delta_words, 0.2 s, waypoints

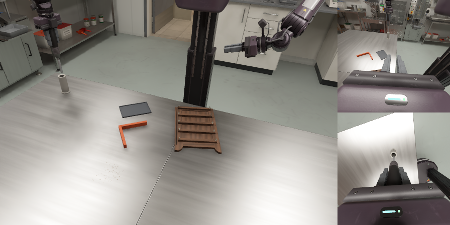R -540 443 1124, 1 100 0, 49 -1 87, 31. L 267 387 977, -92 29 27, 29 0 96, 16. Base. Camera 1490, 3 60 80, 100 -4 0

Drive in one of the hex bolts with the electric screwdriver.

R right 2 up 3 near 1 tipaway 0 close 31 L right 3 down 1 near 1 tipaway 0 B500530500
